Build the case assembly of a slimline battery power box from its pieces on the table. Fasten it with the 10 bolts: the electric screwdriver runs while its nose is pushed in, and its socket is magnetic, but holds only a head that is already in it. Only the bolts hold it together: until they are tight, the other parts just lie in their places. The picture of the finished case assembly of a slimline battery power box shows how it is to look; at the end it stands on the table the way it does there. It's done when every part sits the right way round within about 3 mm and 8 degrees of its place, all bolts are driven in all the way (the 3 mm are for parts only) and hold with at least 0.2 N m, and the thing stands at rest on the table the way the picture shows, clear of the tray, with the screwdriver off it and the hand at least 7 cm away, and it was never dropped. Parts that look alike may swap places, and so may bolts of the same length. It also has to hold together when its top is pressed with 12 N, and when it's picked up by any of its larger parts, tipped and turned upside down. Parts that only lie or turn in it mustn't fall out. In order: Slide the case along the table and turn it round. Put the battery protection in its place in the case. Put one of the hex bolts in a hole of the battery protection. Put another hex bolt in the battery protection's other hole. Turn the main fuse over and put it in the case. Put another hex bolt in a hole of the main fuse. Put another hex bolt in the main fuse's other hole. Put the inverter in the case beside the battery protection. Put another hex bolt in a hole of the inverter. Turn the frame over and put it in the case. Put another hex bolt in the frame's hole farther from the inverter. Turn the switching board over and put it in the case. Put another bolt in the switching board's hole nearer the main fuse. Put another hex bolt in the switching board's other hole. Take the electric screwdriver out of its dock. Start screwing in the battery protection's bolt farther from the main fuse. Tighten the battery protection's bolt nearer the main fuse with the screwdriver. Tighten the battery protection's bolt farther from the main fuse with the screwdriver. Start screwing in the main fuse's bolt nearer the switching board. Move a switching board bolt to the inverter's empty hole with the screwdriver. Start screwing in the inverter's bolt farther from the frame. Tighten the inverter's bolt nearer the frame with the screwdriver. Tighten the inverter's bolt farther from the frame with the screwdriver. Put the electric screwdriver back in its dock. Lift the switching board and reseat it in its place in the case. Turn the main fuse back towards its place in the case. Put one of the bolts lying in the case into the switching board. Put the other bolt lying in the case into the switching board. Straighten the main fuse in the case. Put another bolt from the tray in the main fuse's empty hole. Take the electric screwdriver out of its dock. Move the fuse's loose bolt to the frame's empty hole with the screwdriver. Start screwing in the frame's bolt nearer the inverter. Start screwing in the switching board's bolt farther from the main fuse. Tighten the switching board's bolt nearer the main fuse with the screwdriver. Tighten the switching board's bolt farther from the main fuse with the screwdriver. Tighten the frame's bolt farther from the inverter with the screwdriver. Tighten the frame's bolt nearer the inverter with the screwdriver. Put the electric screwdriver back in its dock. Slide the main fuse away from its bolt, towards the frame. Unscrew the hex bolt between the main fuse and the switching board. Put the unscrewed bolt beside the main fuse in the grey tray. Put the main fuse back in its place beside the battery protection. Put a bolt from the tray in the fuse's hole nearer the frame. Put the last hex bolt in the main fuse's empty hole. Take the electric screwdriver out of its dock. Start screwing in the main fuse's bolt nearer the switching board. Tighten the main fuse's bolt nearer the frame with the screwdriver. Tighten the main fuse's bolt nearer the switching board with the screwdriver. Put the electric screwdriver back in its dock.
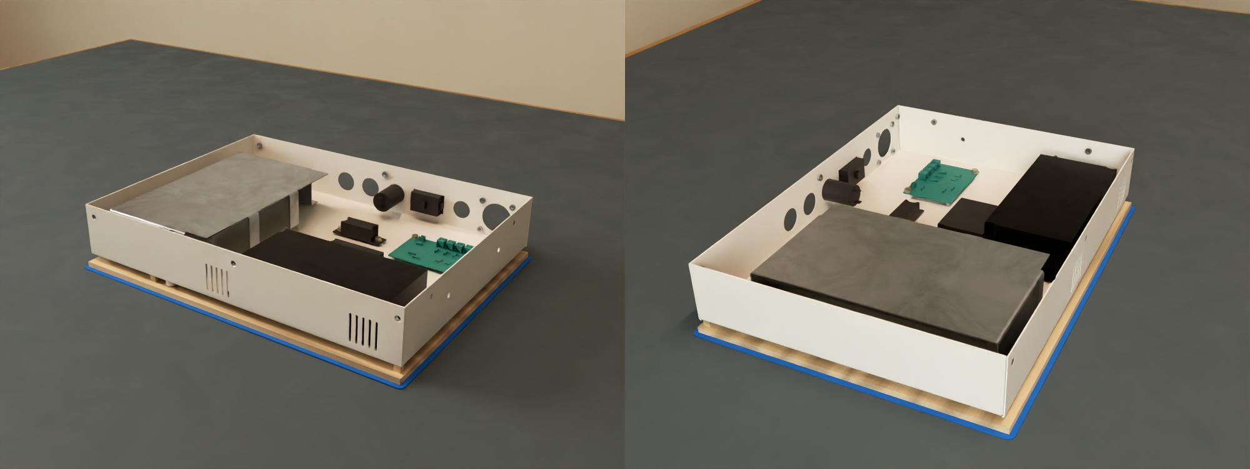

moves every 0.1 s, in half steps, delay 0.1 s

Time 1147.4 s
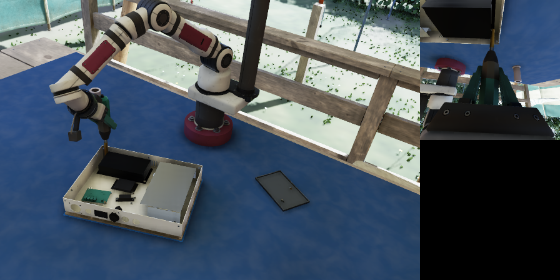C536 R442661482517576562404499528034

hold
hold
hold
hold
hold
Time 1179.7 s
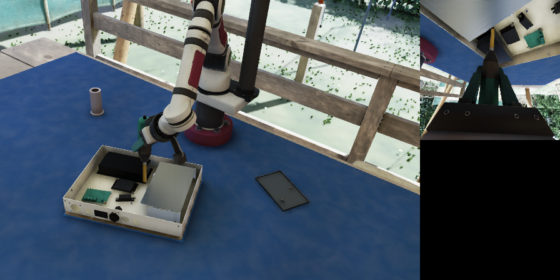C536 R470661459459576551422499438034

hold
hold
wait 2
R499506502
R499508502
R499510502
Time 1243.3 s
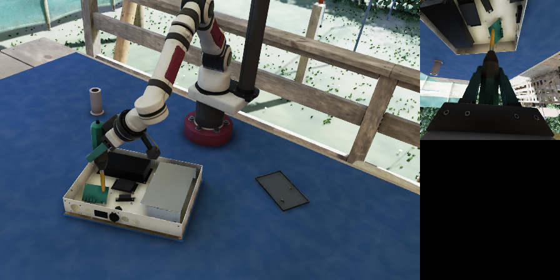C536 R444655440442576528457500410034

hold
hold
hold
hold
hold
R500498500
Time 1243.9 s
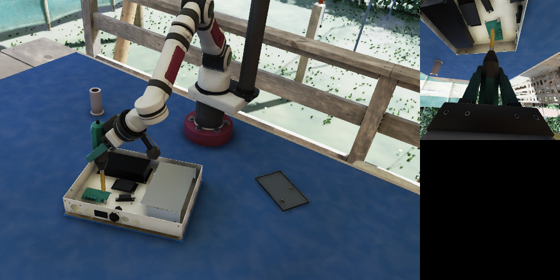C536 R444655440442576528457500410034

hold
hold
hold
hold
hold
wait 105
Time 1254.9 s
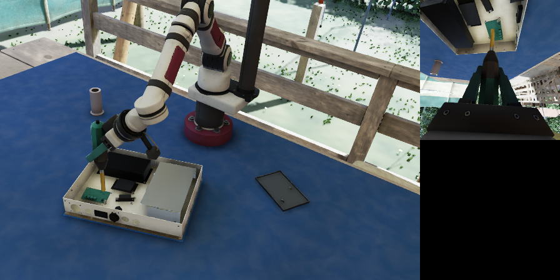C536 R444655440442576528457500410034

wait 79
R500496500
R502490501
R500482503500502500500
R492474511502506501500
R479466522502510501500
R459470542500518500500
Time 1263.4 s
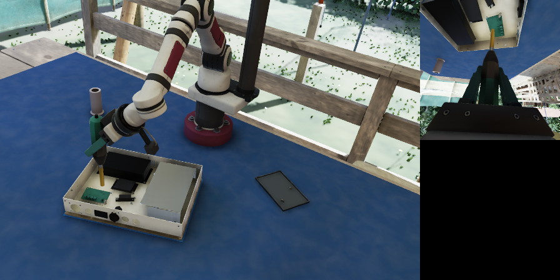C536 R442651442442576530454500411034

R445476562500526500500
R442480576502532501500
R442482584500534503500
R443484589500534503500
R447486593503534502500
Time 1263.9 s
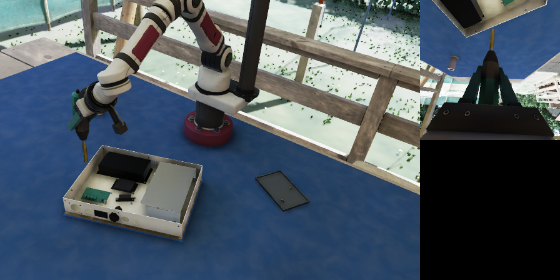C536 R428645461452576544432500426034

R453488595503534502500
R459490597502536501500
R464488597502536501500
R468488598502536501500
R474486597502534501500
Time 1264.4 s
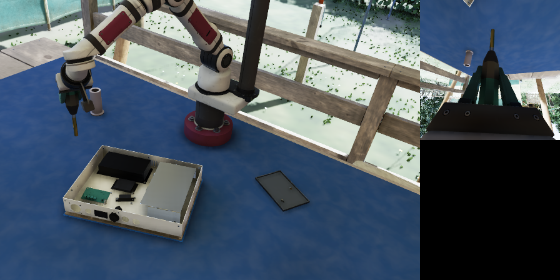C536 R416643487468576557412500452034

R477482600502536501500
R484482600502536501500
R489484603502536501500
R495486602503536500500
R500486602503538500500
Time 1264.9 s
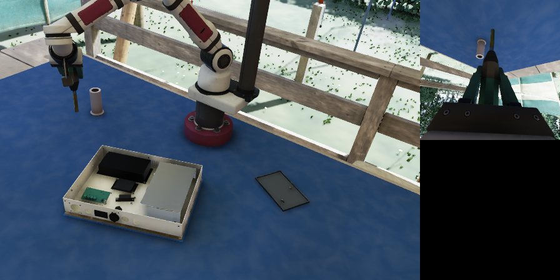C536 R412639514489576564401499483034

R506486604502538501500
R513486601502536501500
R518486597503536500500
R521488590501534498500
R522490575500530500500
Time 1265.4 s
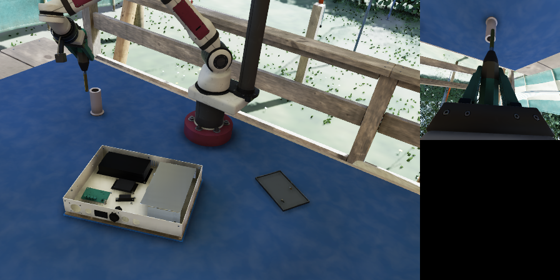C536 R415636541511576565402500517034

R518494560502524501500
R512504538503516500500
R505512516
R501510506500502500500
hold
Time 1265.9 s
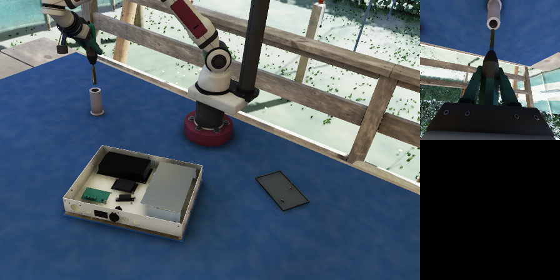C536 R418637552521575562405500532034

hold
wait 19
R500500500
R501514498
R501532498
R500544497
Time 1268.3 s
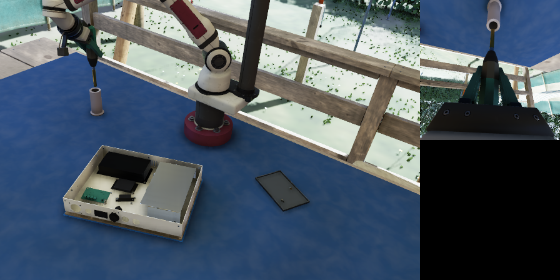C536 R418640553521576562405500533034

R500550497
R501552498
R501550498
R500550497
R498548499
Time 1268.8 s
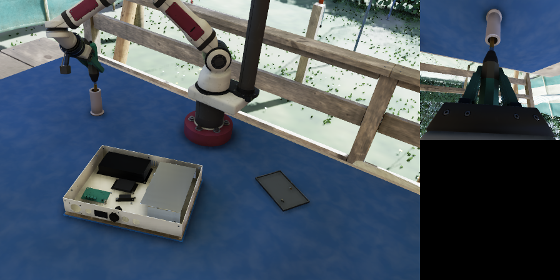C536 R418654552521575562405500533034

R500538500
R501530498
R501522498
R500518500
hold
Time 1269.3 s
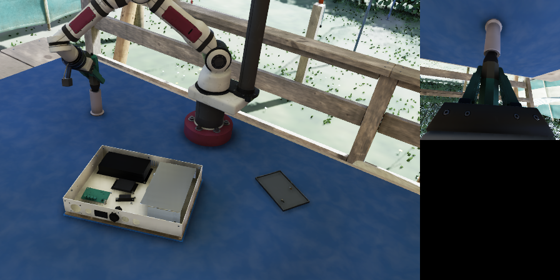C536 R418663552521576562405500532034

R500502500
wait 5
R501500498500500500528
R503502500
hold
hold
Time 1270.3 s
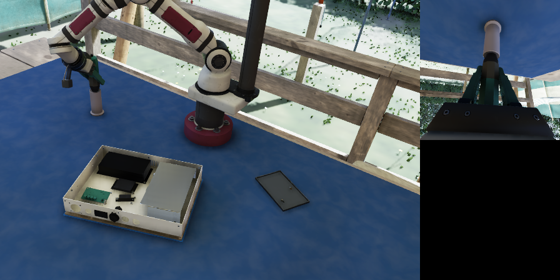C536 R418664552521576562405499532041

hold
hold
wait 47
R497492493
R493476483
R490464470
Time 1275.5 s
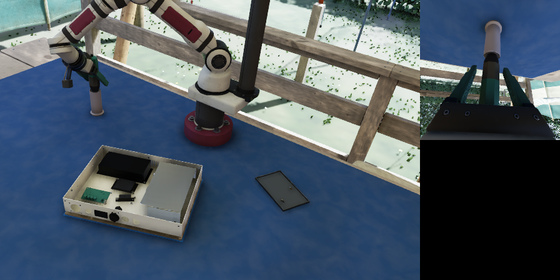C536 R418664552521576562405499532062

R487460463
R484466454497494498500
R486476441490484493500
R491492424485472489500
R493510411481462486500
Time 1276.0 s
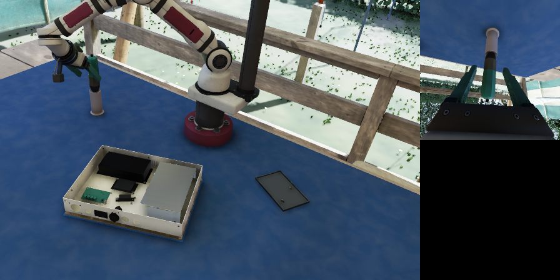C536 R414655540519577561404502527062

R495520402476456485503
R497526399476452485500
R501528400475452487493
R507530399475452487500
R510528398477452488500
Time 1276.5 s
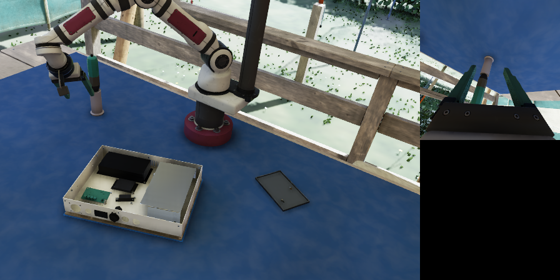C536 R414660514507586550403517485065

R516526400477452488500
R523524400477452488500
R525520402477454491500
R527518401477454491500
R529518402479454492500
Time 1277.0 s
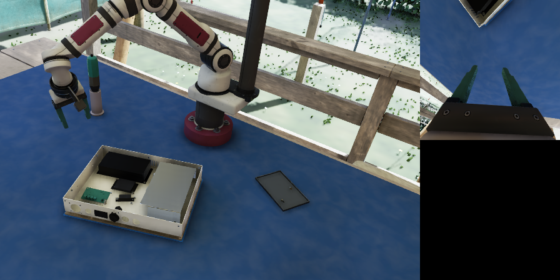C536 R418666487498594534421520442058

R533518403478454494500
R541516403478456494500
R545518407479456495500
R547524408481456496500
R549530412481458496500
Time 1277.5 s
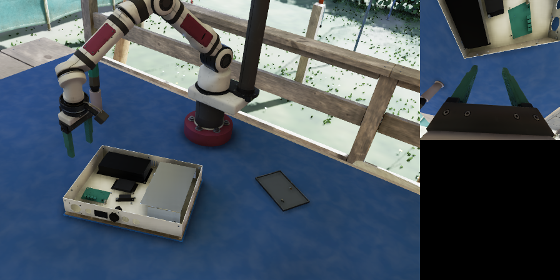C536 R428671461494599515454511412058

R552536419480462498500
R545538431481468499500
R538538444486474499500
R525534462491482499500
R511528481494490498500
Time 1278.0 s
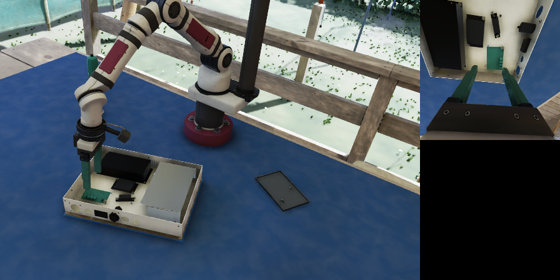C536 R441680441493600499485498401058

R503520492496496499500
hold
R500502500
hold
hold
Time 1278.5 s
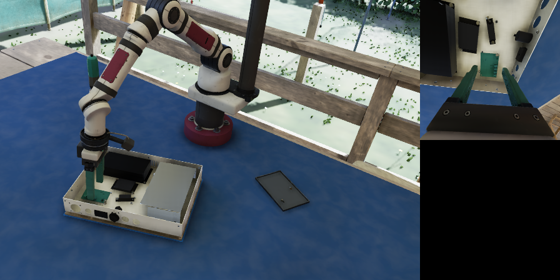C536 R442684439494600496490495401058

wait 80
R500506500
R497518500500498500500
R497526500500496500500
R499524502
R499516502
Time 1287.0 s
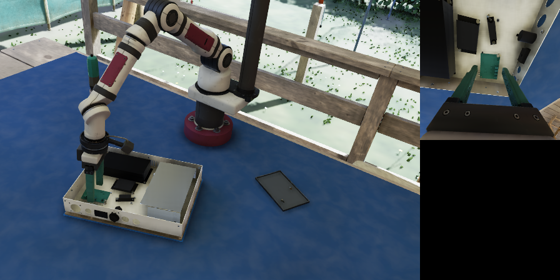C536 R442688439494600496491495400058

hold
R500502500
hold
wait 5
R500502500
hold
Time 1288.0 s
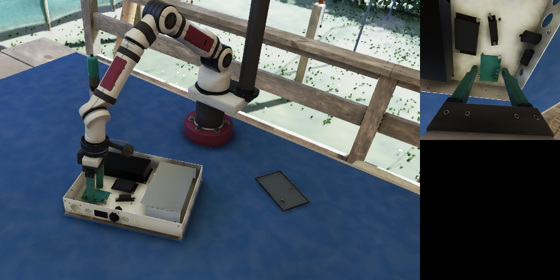C536 R442690439494600495492495400058

R500504500
hold
R500502500
R500504500
hold
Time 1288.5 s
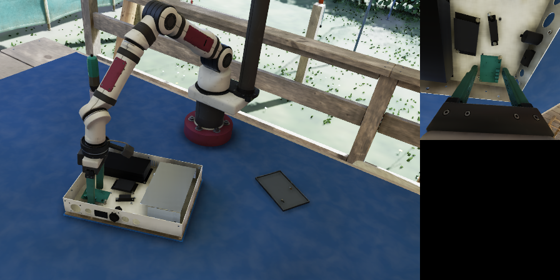C536 R442690439494600495492495400058

R500500500
hold
R500500500
hold
hold
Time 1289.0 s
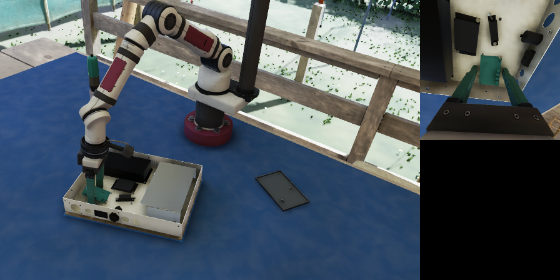C536 R442690439494600495492495400058

hold
hold
hold
hold
R500500500500500500496
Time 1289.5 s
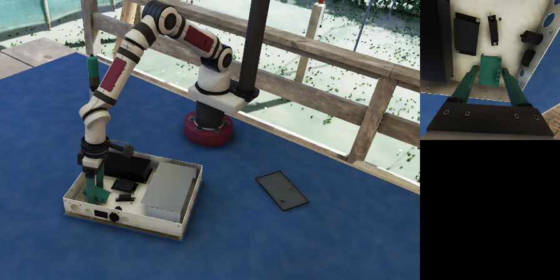C536 R442690439494600495492495400058

hold
R500500500500500500496
R500500500500500500496
R500500500500500500496
R500500500500500500496
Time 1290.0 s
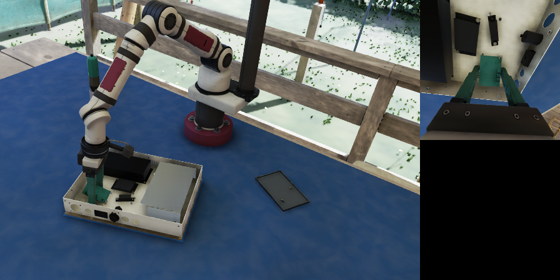C536 R442690439494600495492495400047

R500500503500500500496
hold
R499504504501502498496
R498506503501502498505
hold
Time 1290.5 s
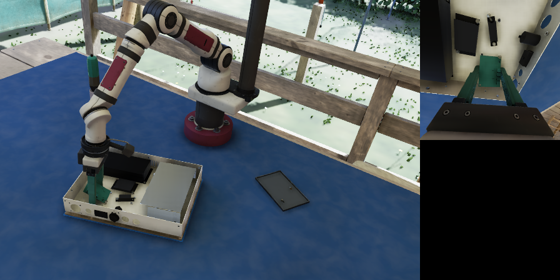C536 R442690438494600494492494400045

hold
hold
hold
hold
hold
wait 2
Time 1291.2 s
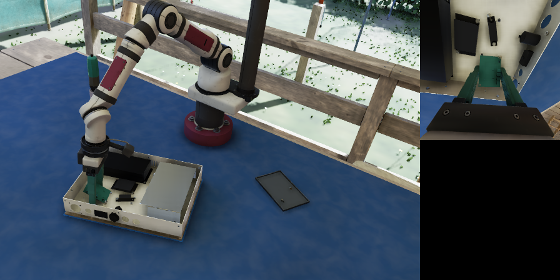C536 R442690438494600494492494400045

hold
hold
hold
hold
hold
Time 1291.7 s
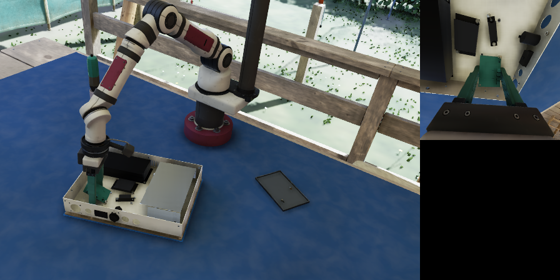C536 R442690438494600494492494400045

hold
hold
hold
hold
hold
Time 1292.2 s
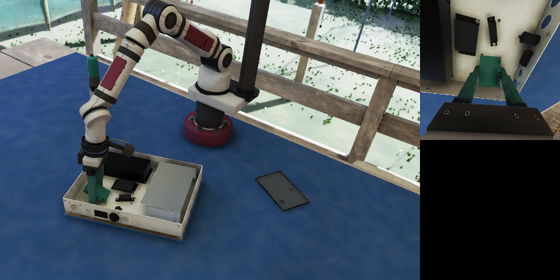C536 R442690438494600495493494400045

hold
hold
hold
hold
hold
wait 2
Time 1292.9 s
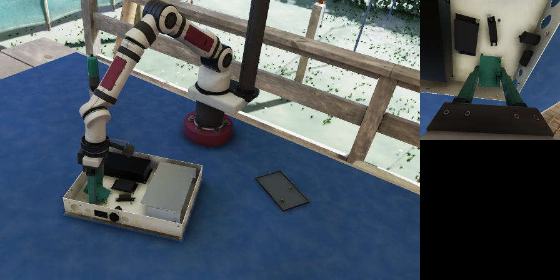C536 R442690438494600495492494400045

hold
hold
hold
hold
hold
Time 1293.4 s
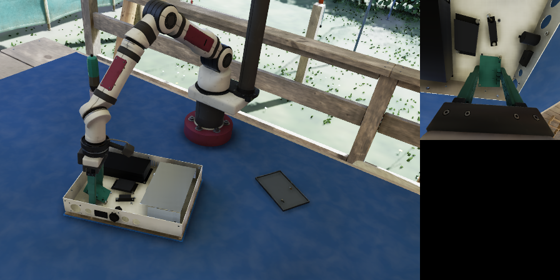C536 R442690438494600495492494400045

hold
hold
hold
hold
hold
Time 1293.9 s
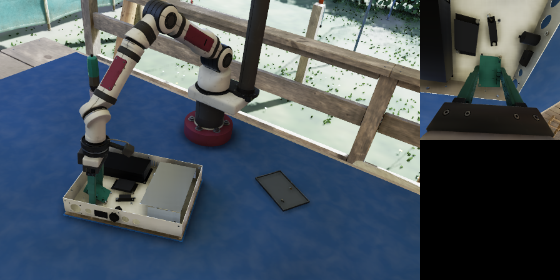C536 R442690438494600495492494400045

hold
hold
hold
hold
hold
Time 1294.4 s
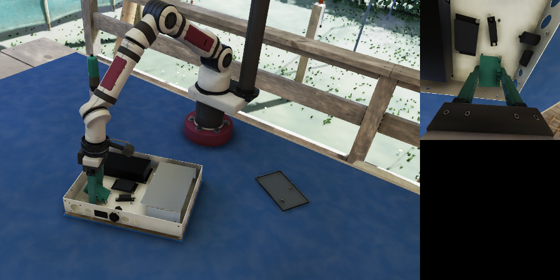C536 R442690438494600495492494400045

hold
hold
R494512505502502501505
hold
hold
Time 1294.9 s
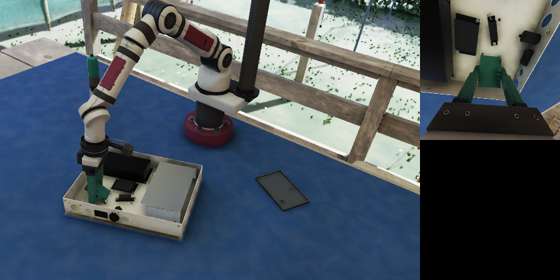C536 R442690439494600495492494401046

hold
hold
hold
R502504501502500501505
hold
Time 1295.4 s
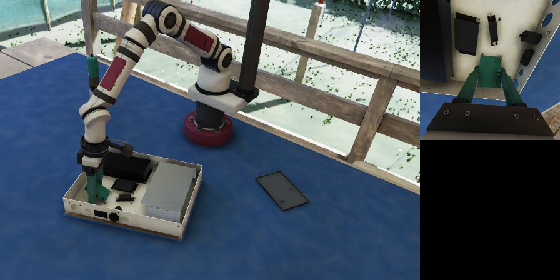C536 R442690439494600495492494401045

hold
hold
hold
hold
hold
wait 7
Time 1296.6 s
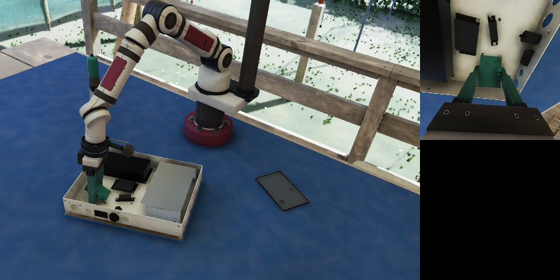C536 R442690439494600495492495400045

hold
hold
hold
hold
hold
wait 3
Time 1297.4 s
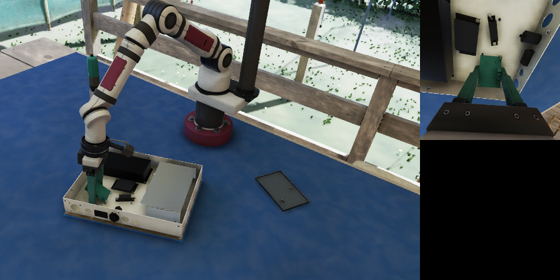C536 R442690439494600495492495400045

hold
hold
hold
hold
hold
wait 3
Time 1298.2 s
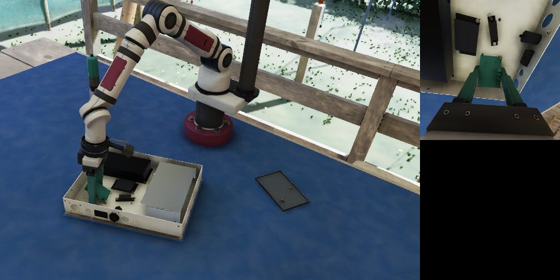C536 R442690439494600495492495400045

hold
hold
hold
hold
hold
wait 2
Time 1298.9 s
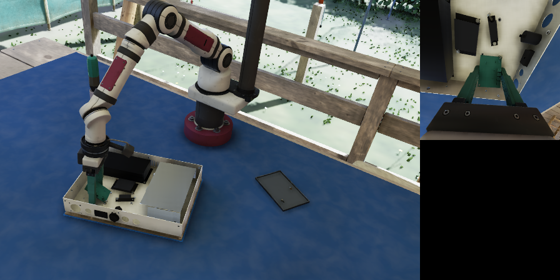C536 R442690439494600495492495400045

hold
hold
hold
hold
hold
hold
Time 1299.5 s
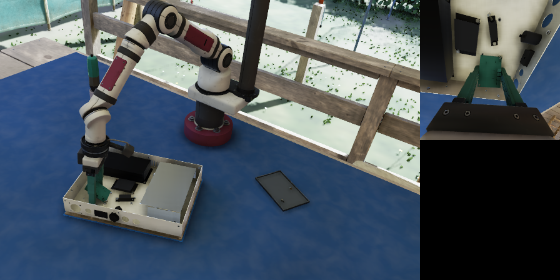C536 R442690439494600495492495400045

hold
hold
hold
hold
hold
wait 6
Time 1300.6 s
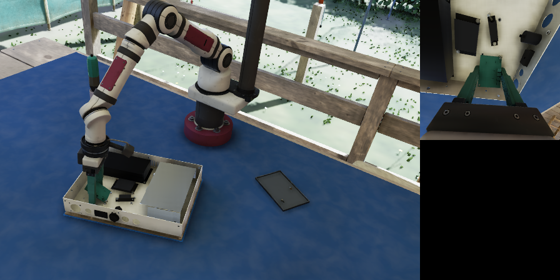C536 R442690439494600495492495400045

hold
hold
hold
hold
hold
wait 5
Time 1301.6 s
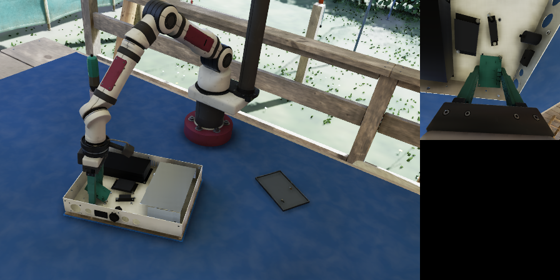C536 R442690439494600495492495400045

hold
hold
hold
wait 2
R499504502
hold
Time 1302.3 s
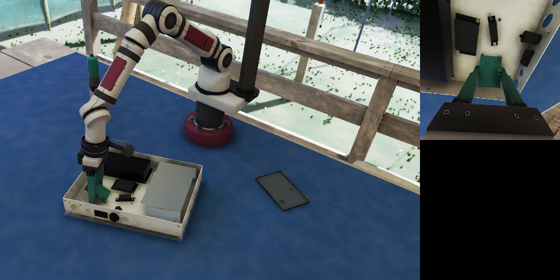C536 R442690439494600495492495400045

hold
hold
hold
hold
hold
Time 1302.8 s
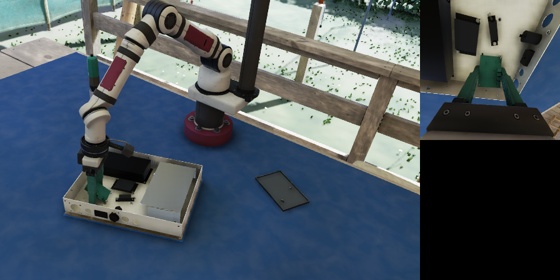C536 R442690439494600495492495400045

hold
hold
hold
hold
hold
